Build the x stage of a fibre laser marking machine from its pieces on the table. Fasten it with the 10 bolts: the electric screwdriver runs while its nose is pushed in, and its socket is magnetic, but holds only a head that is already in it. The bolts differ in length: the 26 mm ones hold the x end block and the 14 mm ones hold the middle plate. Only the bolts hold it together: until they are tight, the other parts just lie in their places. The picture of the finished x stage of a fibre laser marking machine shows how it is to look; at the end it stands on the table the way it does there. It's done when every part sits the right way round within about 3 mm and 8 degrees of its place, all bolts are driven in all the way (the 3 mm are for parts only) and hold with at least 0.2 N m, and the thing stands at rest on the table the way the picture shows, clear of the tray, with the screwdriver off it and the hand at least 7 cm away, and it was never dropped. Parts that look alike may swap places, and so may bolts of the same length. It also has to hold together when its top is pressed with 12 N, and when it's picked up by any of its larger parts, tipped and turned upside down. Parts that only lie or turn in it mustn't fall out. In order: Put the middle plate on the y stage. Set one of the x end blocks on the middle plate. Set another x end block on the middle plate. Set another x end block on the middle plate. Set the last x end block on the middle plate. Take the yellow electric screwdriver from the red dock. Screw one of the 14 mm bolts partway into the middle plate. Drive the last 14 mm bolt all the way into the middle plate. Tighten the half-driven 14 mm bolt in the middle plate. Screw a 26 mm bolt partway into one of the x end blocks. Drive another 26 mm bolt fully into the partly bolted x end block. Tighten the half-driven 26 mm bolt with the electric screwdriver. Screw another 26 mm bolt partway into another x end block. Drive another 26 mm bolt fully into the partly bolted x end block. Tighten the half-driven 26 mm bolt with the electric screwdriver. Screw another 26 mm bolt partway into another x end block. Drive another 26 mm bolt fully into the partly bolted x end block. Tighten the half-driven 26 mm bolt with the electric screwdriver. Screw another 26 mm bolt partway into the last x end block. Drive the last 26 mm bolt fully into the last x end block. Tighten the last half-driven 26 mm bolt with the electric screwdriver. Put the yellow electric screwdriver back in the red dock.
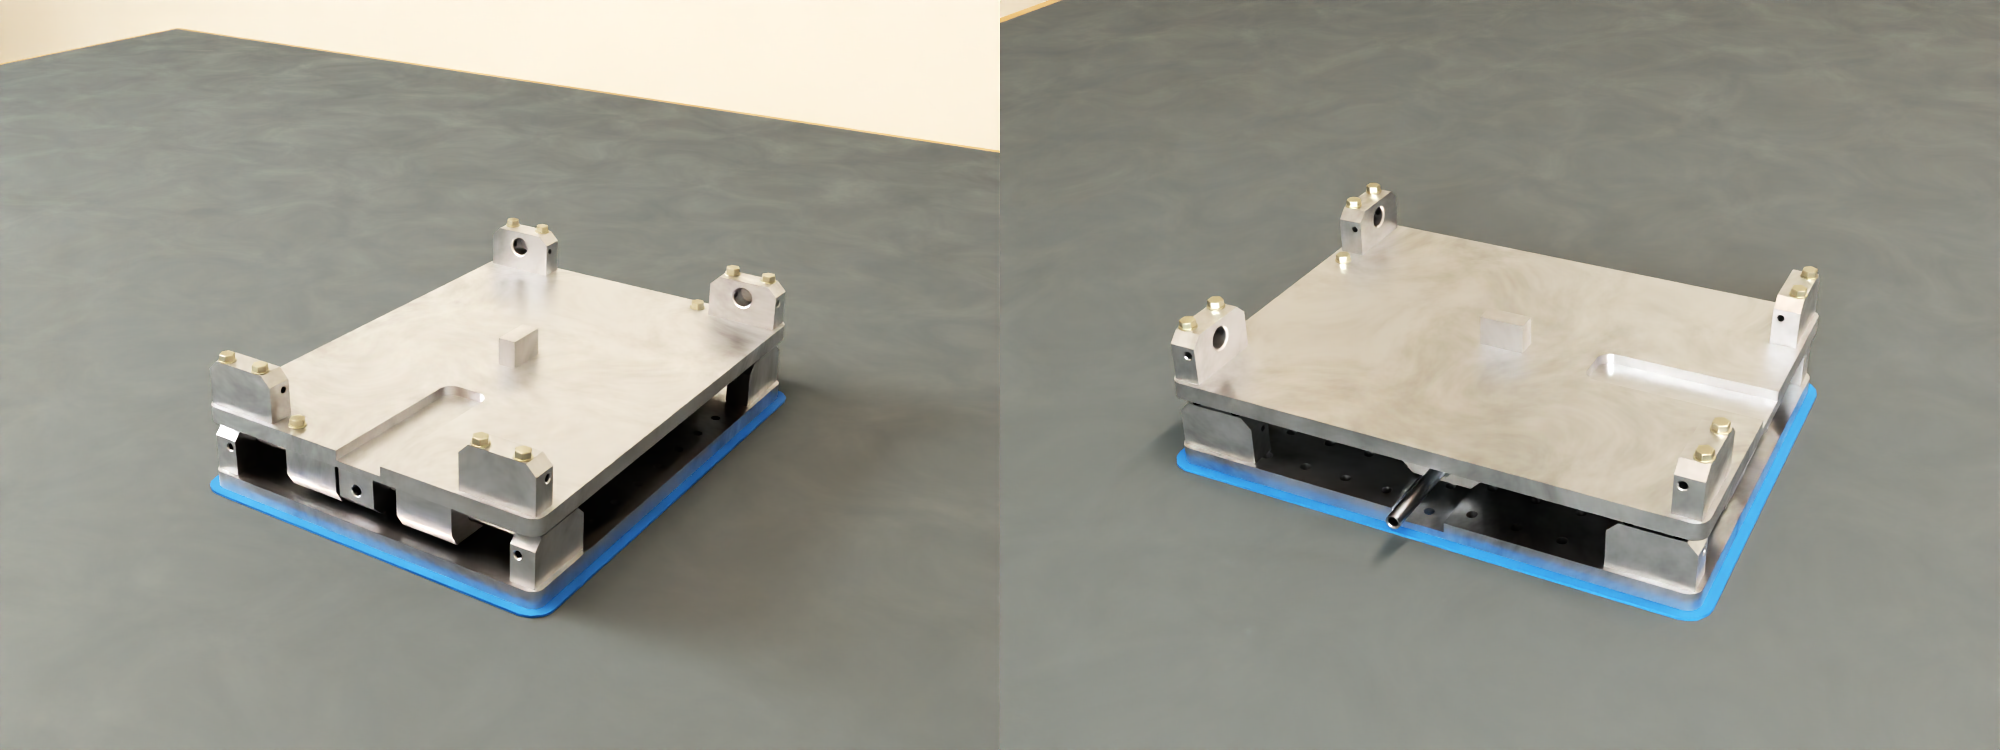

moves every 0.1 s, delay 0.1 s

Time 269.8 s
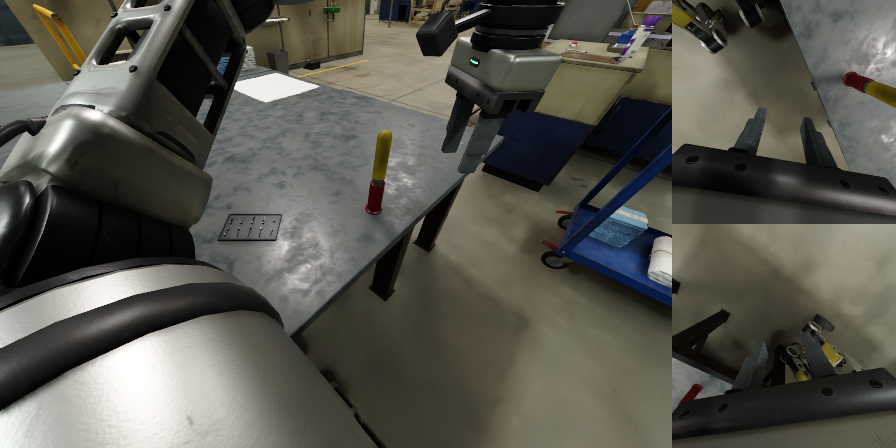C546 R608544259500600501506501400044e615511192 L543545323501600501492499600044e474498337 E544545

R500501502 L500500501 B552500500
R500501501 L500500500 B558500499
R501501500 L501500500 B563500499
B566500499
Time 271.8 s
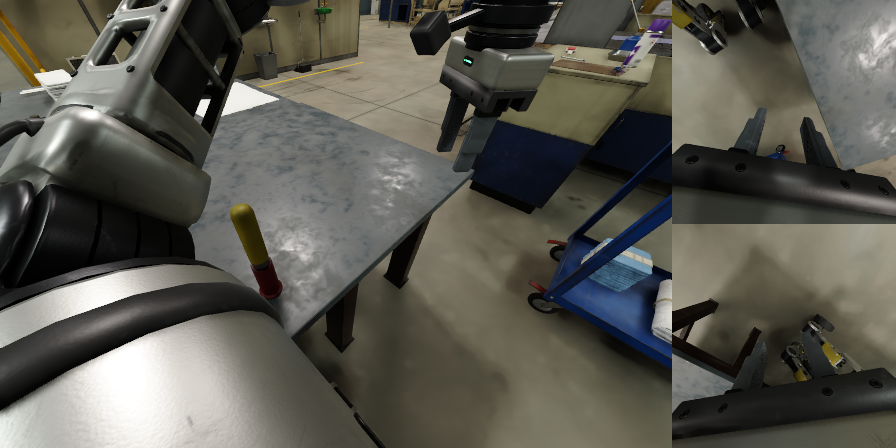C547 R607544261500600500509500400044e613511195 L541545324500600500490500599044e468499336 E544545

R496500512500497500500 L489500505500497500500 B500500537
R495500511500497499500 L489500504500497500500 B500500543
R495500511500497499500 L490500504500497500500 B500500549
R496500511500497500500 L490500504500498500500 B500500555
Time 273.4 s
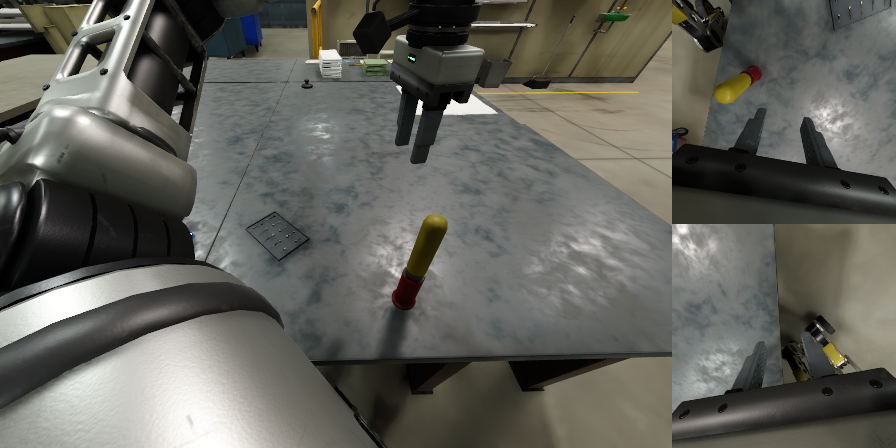C547 R601544275499600500521500402044e611508210 L527545329500600500478500598044e453501336 E544545

R500500499 B500500581
R500500498 L501500500 B500500580
R501500497 L503500499 B500500578
R502500497500501500500 L504500499500501500500 B500500575
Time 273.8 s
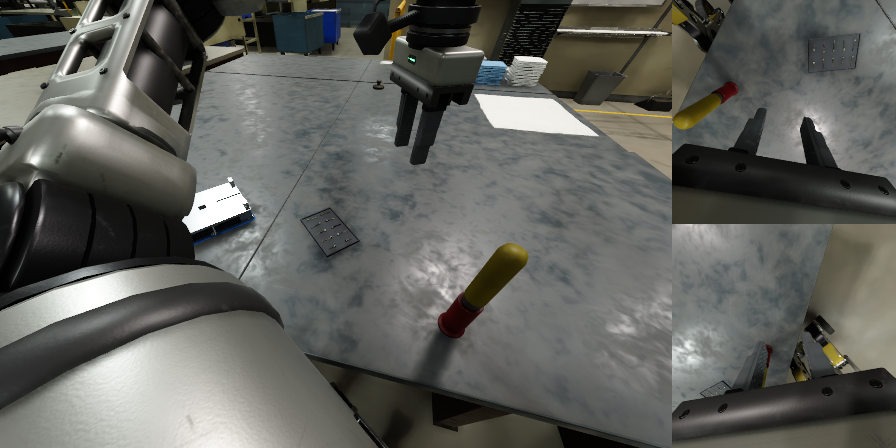C547 R601545275500600500521500402044e611508209 L528545329500600500478500598044e454501336 E544545

R502500496 L504500498 B500500571
R502500495500502500500 L505500498500501500500 B500500567
R503500493 L506500498500502500500 B500500563
R504500493500502500500 L506500498500502500500 B500500559
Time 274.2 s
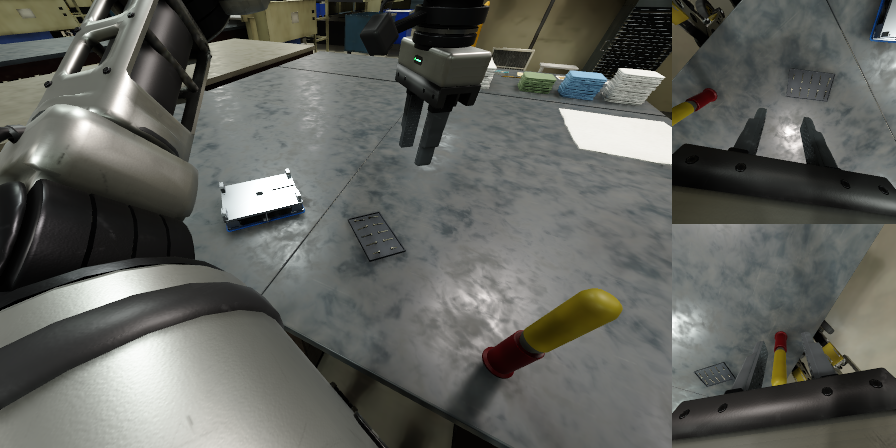C547 R602545273500600500519500402044e612509206 L530545329500600500479500598044e457501336 E544545

R504500493 L507500497500502500500 B500500554
R503500492500502500500 L508500497500502500500 B500500548
R504500490501503500500 L509500497500502500500 B500500542
R504500489501503500500 L510500496500503500500 B500500536
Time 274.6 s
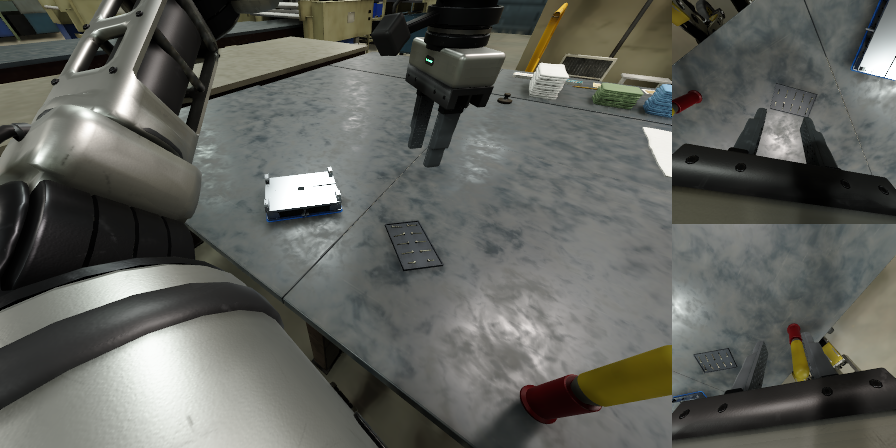C547 R604545269500600500516500401044e612509201 L533545327500600500483500598044e461500337 E544545

R505500489500503500500 L510499496500503500500 B500500530
R505500489 L510499496500503500500 B500500523
R505500489500503500500 L510500495500503500500 B500500516
R504499489500503500500 L511500495500503500500 B500500509
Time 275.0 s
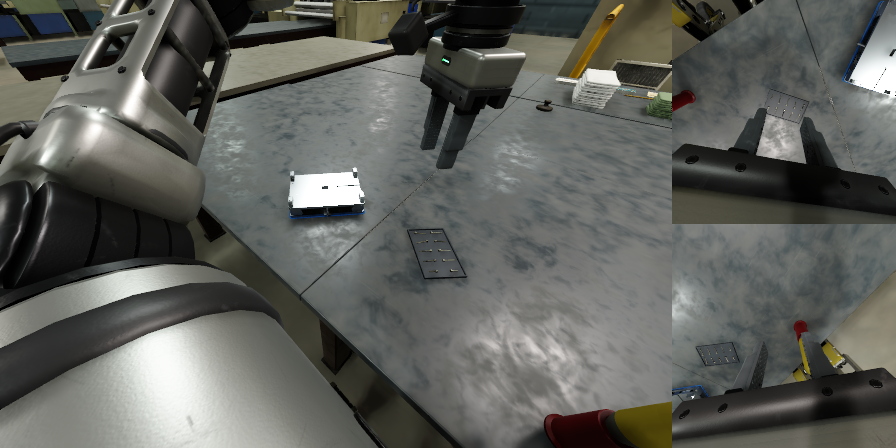C547 R606545265500600500512500401044e613510195 L537545326500600500487500599044e467500336 E544545

R504500488500503500500 L511500495500503500500
R504500489500503500500 L510500496500503500500
R503500492 L508500497
R501500496500501500500 L504500498e503496498
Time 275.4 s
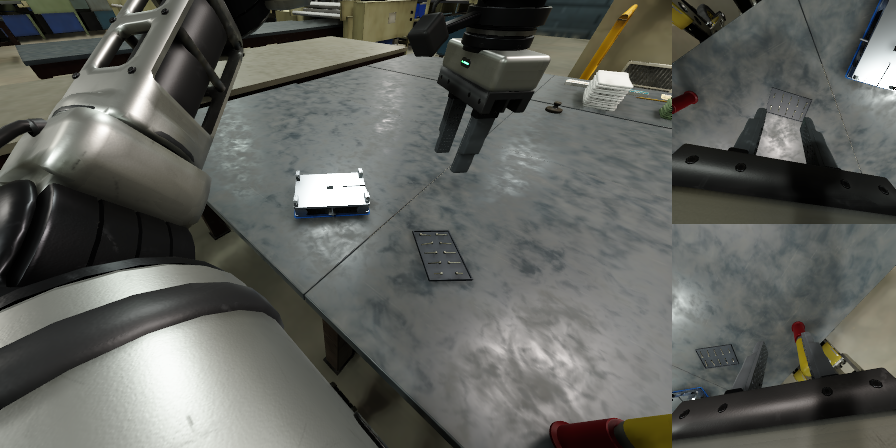C547 R607544260500600500507500400044e613511191 L542545324500600500491500600044e472499336 E544545

hold
hold
hold
R500500500
L500500500
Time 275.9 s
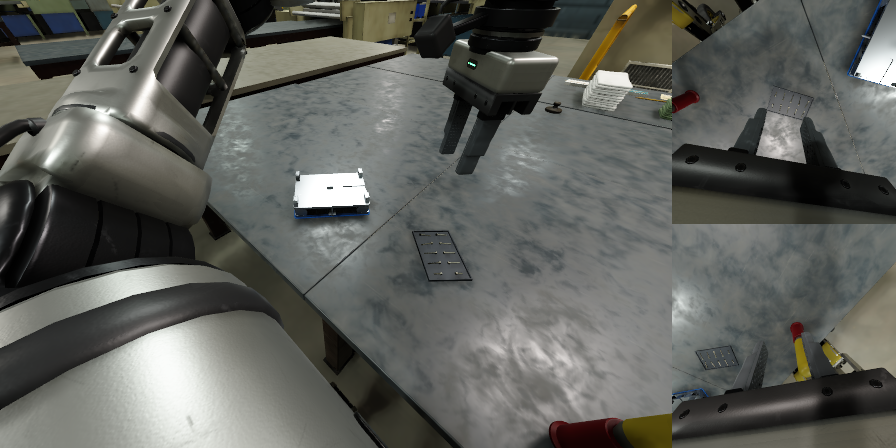C547 R608545259500600500507500400044e613511190 L543545323500600500491500600044e472499336 E544545

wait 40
L500500500500500500506
L505504488501503498500
L512512470503507496507
L517516459504510495500
L519517456503512494507e520497494
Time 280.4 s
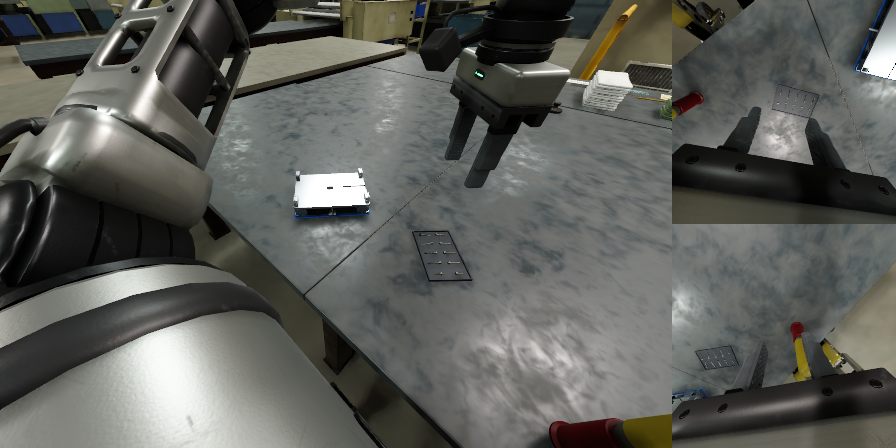C547 R608545259500600500507500400044e613511190 L546549315504600503498497600057e476498335 E544545

L519517455501512493500
L518517455500512493506
L518517455499512494500
L518517455498512494500e527502490
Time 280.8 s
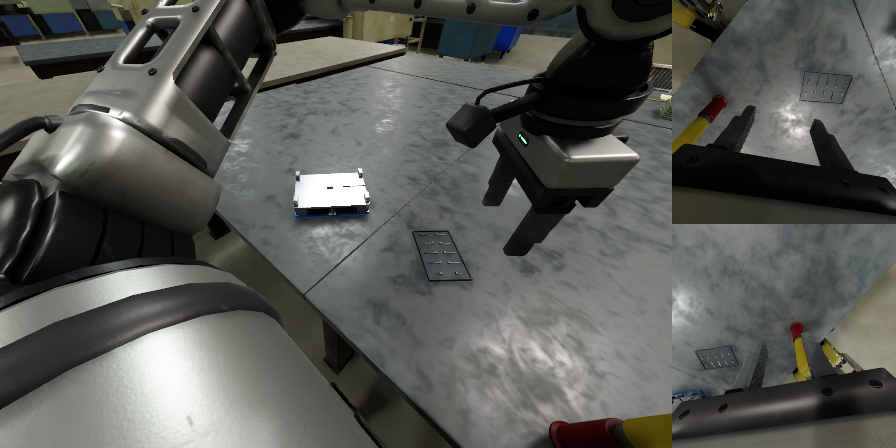C547 R608545259500600500507500400044e613511190 L554556295514599503516494598070e487499331 E544545

L518516454497512494500
L517516455497512494500
L518516456496511495500
L519516458495510496505e528509486
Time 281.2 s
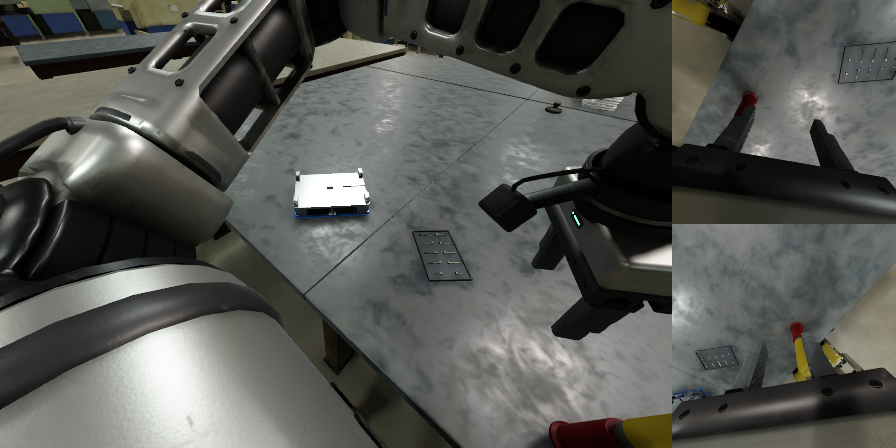C547 R608545259500600500507500400044e613511190 L562563275522597496533496594070e500501326 E544545

L519516463495509496500
L519515469497507497500
L515511480498504498497
L507505491
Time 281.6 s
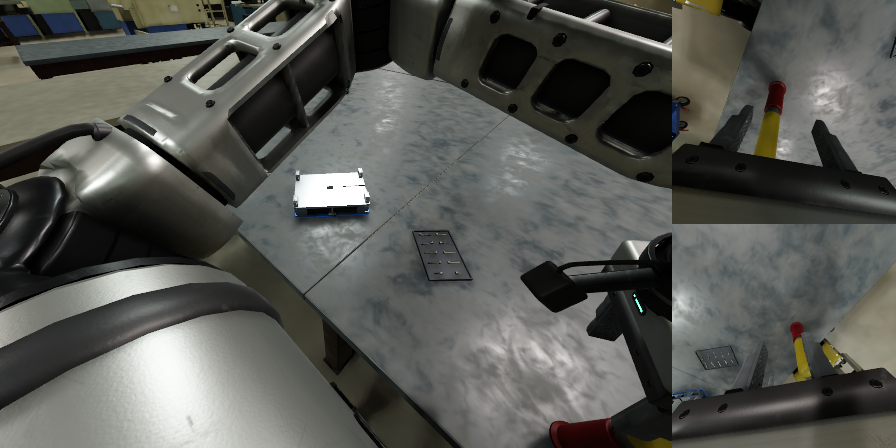C547 R608544259500600500507500400044e613511190 L570570260526596488544500590075e510505320 E544545

hold
hold
hold
hold
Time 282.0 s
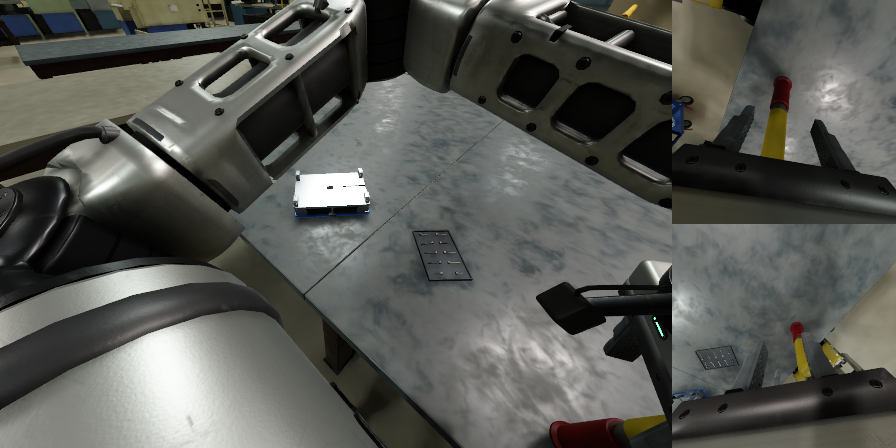C547 R608544259500600500507500400044e613511190 L571570259526596487545500589072e510506320 E544545

hold
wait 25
L500500500500500500488
L505502497
L513505493500500500491
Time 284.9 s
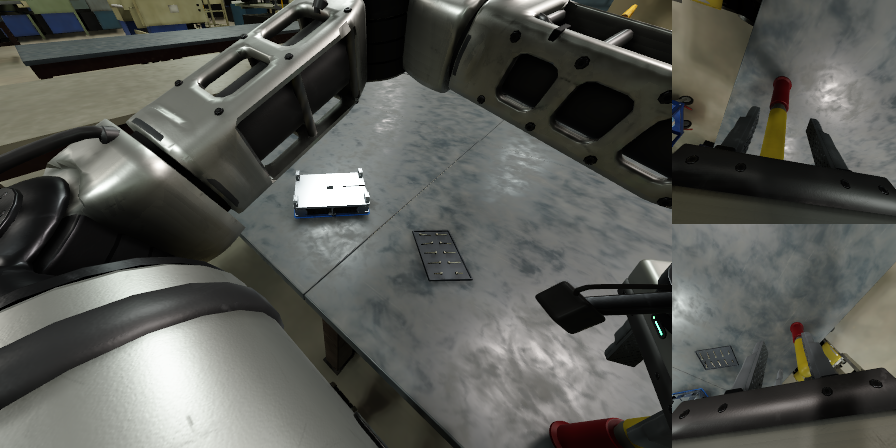C547 R608544259500600500507500400044e613511190 L571571258526596487545500589060e511506319 E544545

L517507490
L517508489500500500497
L515507490
L513505492e510502489
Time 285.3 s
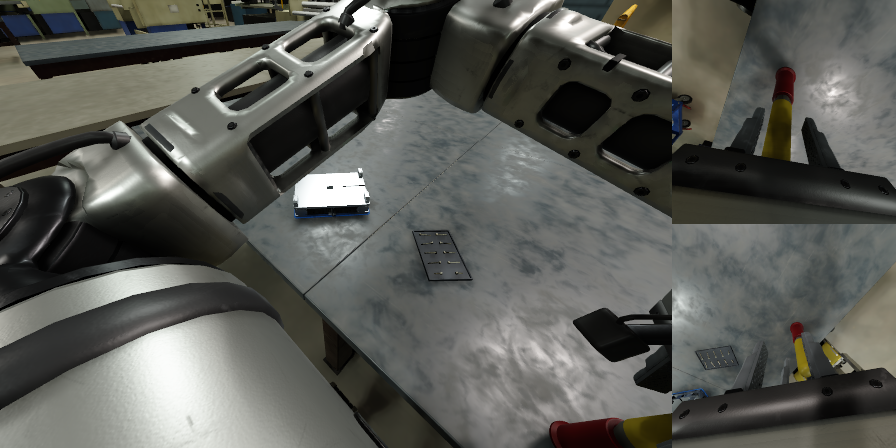C547 R608544259500600500507500400044e613511190 L579574254526596487545500589048e517509314 E544545

L512503494
L511502494
L507501496
hold
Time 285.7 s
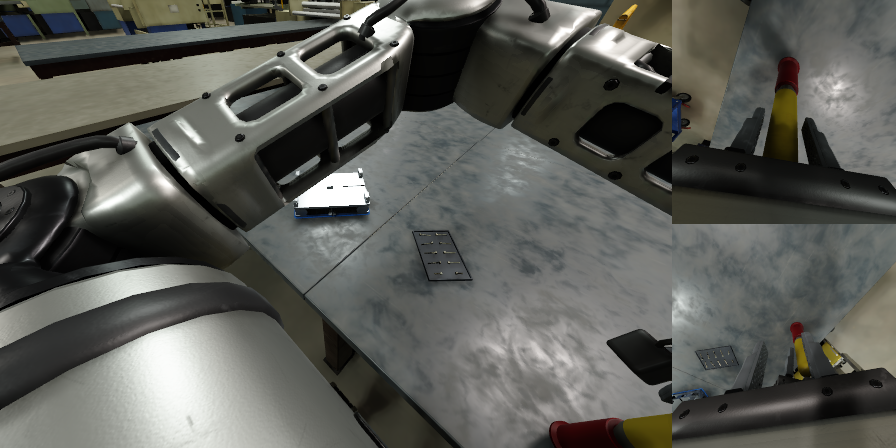C547 R608545259500600500507500400044e613511190 L583575251526596487545500589048e520510311 E544545

hold
L500500500500500500460
L500500500500500500460
L500500500500500500463
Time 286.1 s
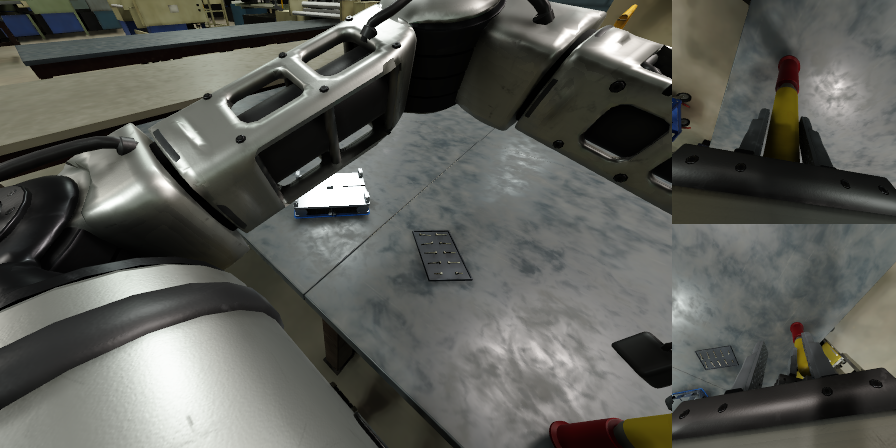C547 R608545259500600500507500400044e613511190 L583575251526596487545500589034e520510310 E544545

hold
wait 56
R510500491502496498500 L500493500
R525500479505489496500 L500483500
R533500471506486495500 L500474500
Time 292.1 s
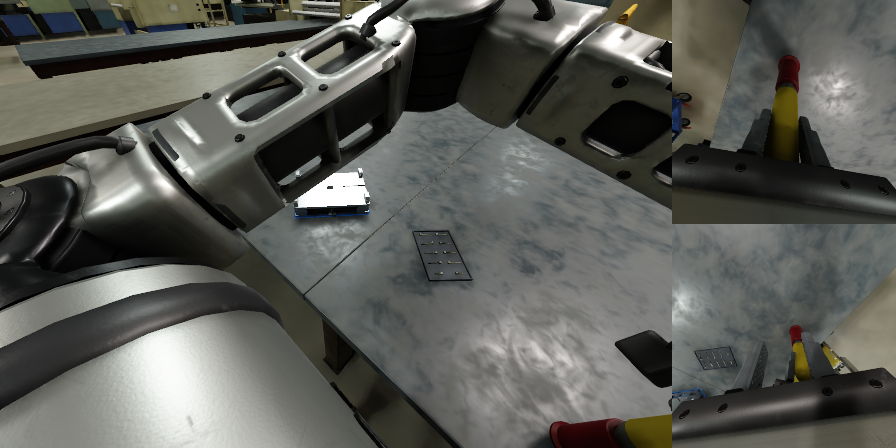C547 R613544255503600504514504401044e613513184 L583572251526596487545500589034e520509310 E544545

R534500469506485494500 L500473500
R533500470505485493500 L500474500
R533501469504485492500 L499475499e496487498
R533500469504485492500 L500475500
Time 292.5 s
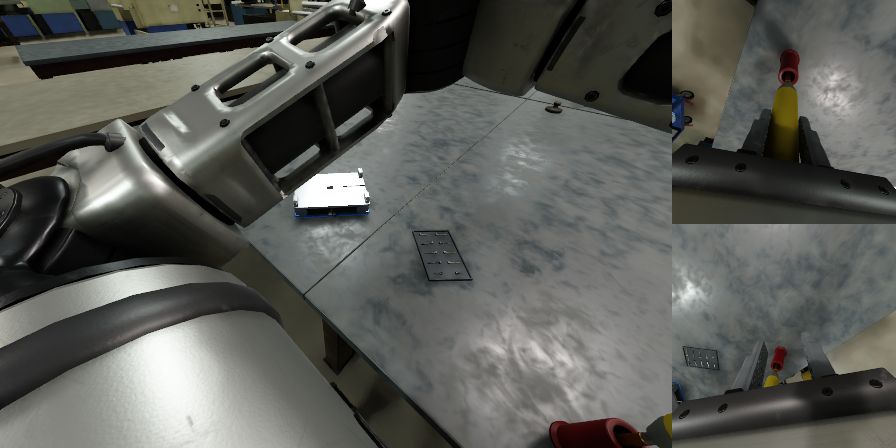C547 R627545241511599514537509408044e611518168 L583561251526596487545500589034e518504310 E544545

R533499470503485492500 L500475500
R534500470502485491500 L500476500
R535500469501486491500 L501475500
R534499469500486491500 L500477500
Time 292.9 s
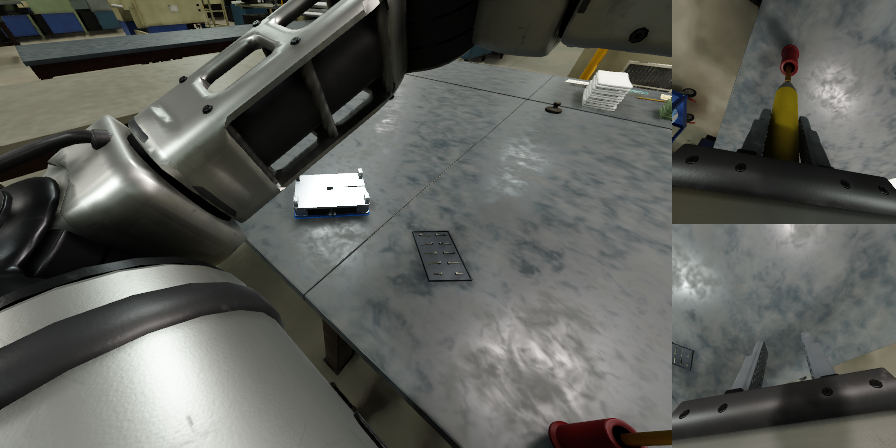C547 R642545228519596521558506418044e607523157 L583551251526596487545500589034e517500309 E544545

R533499470500485491500 L500479500
R523499479500489493500 L500485500
R510499492 Le498495498
hold
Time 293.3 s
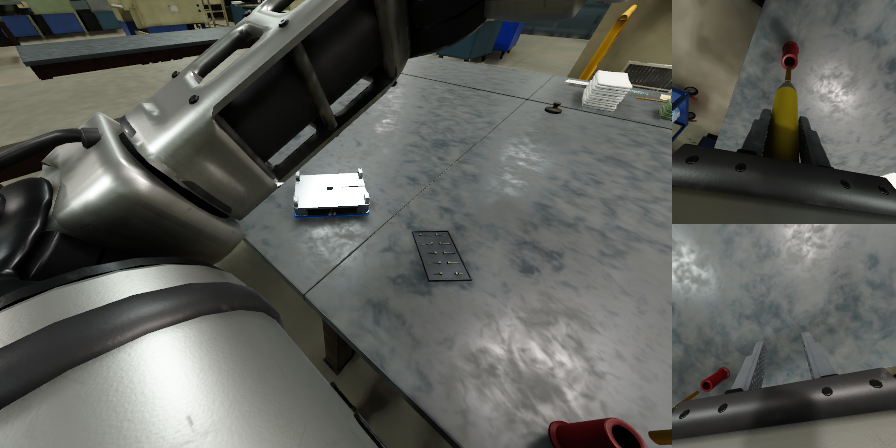C547 R652545219524594524570500428044e604526152 L583544251526596487545500589034e516498308 E544545

R499500501
hold
hold
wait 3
R500500501 L499499501 B500500503
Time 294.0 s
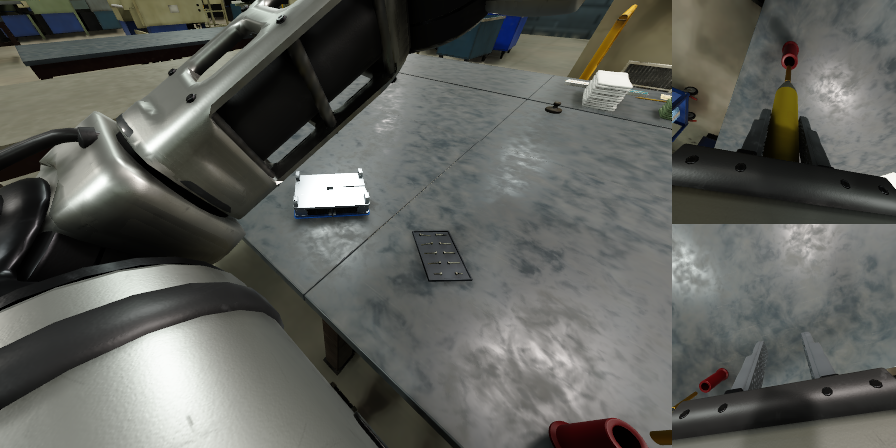C547 R652545219525594524569500428044e604526152 L583545251526596487545500589034e516497308 E544545

R500500504500499500500 L499499503500499500500 B500500509
R500500510500498500500 L498499506500498500500 B500500516
R500500514500498500500 L497499508500497500500 B500500522
R499500516500498500500 L496498509500497500500 B500500529
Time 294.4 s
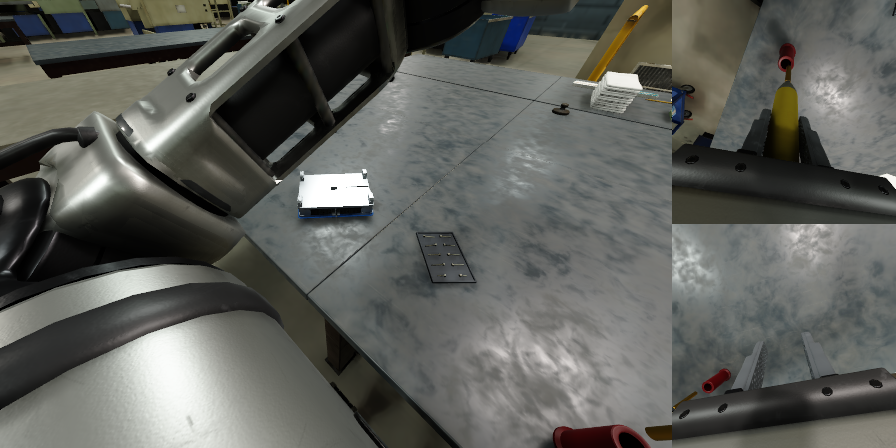C547 R652545222524594524571500429044e606525155 L582545253526596488543500590034e514497309 E544545

R499499516500497500500 L496498509500497500500 B500500535
R499499516500497500500 L496499509500497500500 B500500541
R499500516500497500500e504494510 L497499509500497500500 B500500547
R499500516500497500500 L497499509500498500500 B500500553
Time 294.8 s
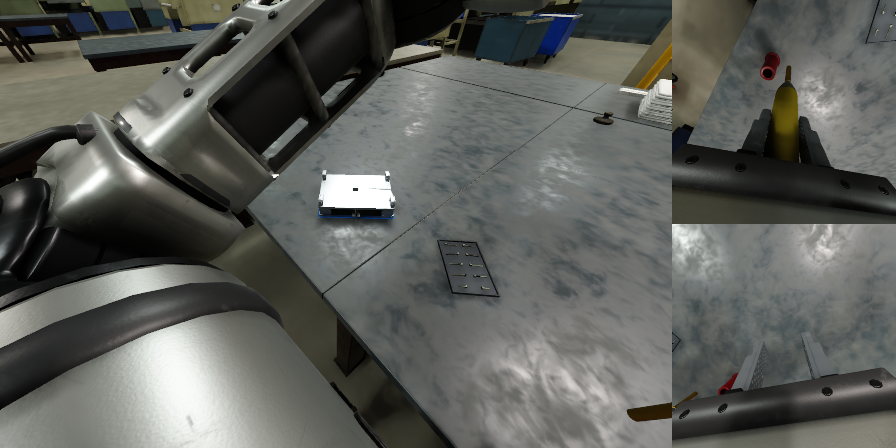C547 R652544229523594525574500432044e609523161 L581544257527596489539500592034e511497312 E544545

R499499515500497500500 L496499508500498500500 B500500558
R498500514500498500500 L496498507500497499500e494496505 B500500563
R499500512500498499500 L496499507 B500500567
R499500511500498499500 L497499506500498500500 B500500571
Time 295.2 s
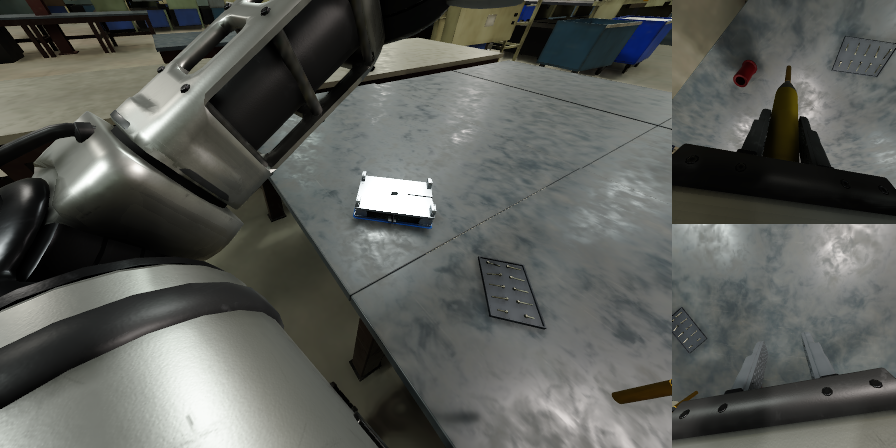C547 R651544235522594526576500435044e611521166 L579544260528596490535500594034e508496315 E544545

R499500510500498500500 L497499506 B500500574
R499500509 L497499505500498500500 B500500577
R498500508500499500500 L497499504 B500500579
R498500507500499500500 L498498504500499500500 B500500581
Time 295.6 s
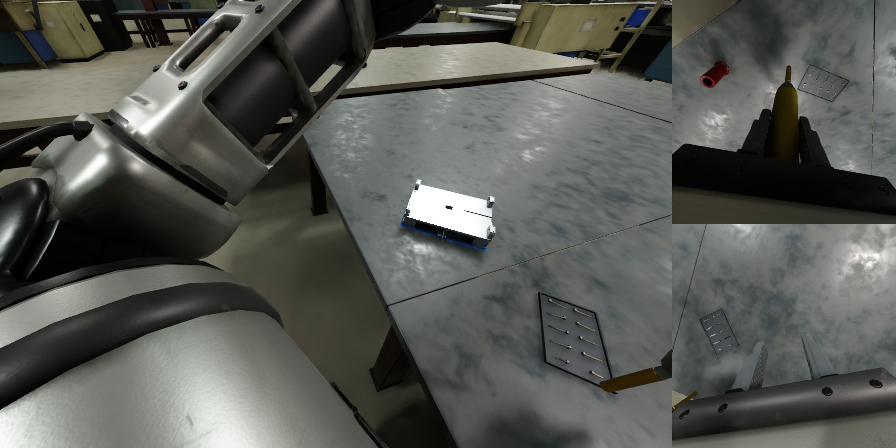C547 R651544240521594526578500437044e612520169 L578544263528596491533500594034e506497316 E544545

R499499506500499500500 L498498503500499500500 B500500583
R499499505500499500500 L498499502500499500500 B500500584
R499500503 L499499501500499500500 B500500584
B500500583
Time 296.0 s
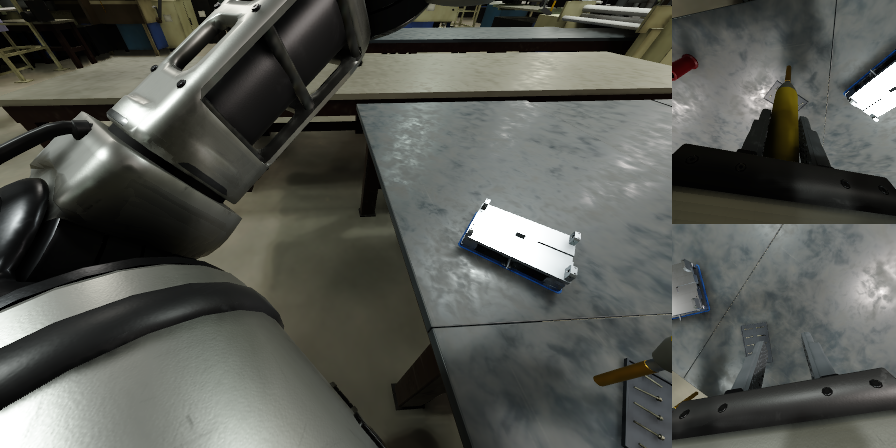C547 R651544242520594527579500438044e612520171 L578544264528596491532500595034e505497317 E544545

R500500499 B500500582
R500500498 B500500581
R500499497 L500499499 B500500579
R500499496 L500499498500501500500 B500500577
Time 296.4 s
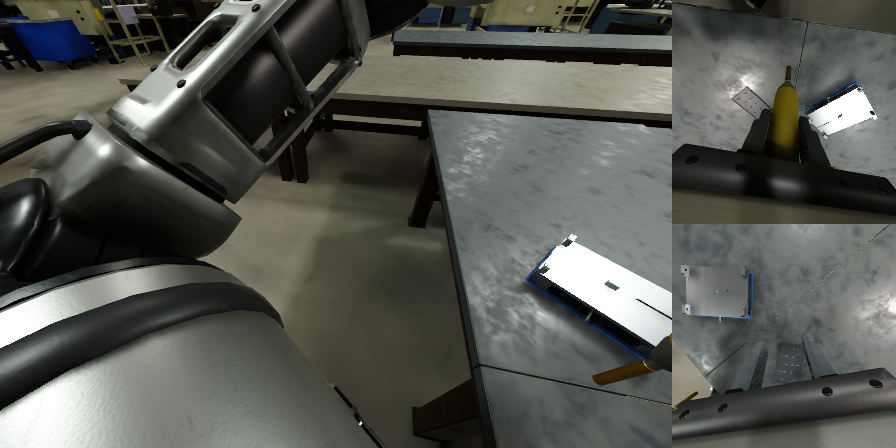C547 R651544242520594527579500438044e612520170 L578544264528596491531500595034e505497317 E544545

R501500495501501499500 L501499496 B500500574
R501500493 L502499496500501500500 B500500570
R501500491500502500500 L502499495500502500500 B500500566
R501500490 L502498495500502500500 B500500561
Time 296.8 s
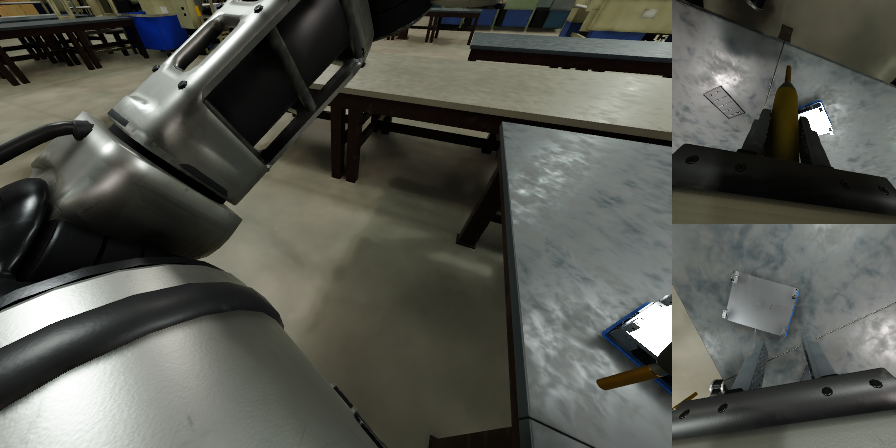C547 R651544239521594527578500437044e611521167 L578544263527596490533500594034e507497316 E544545

R501500490500502500500 L502498494500502500500 B500500557
R501499489500502500500 L503499493500502500500 B500500552
R501499488500502500500 L503499493500502500500 B500500546
R501500486500502500500 L503499493500502499500e503497495 B500500540
